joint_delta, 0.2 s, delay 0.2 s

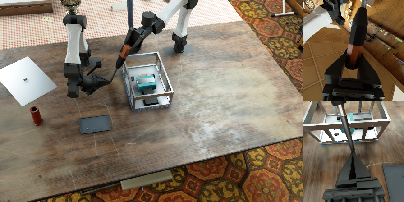R joints -15 14 115 67 37 60, 343 -212 877, 4 82 -58, 99 4 13, 2. L joints 62 -2 119 -32 103 10, 322 -125 1047, 66 -75 8, 75 64 -19, 34. Camera 1401 -410 2071, -58 25 -78, 29 95 9

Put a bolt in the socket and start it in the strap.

R500500500497505500499 L502503500499502498490
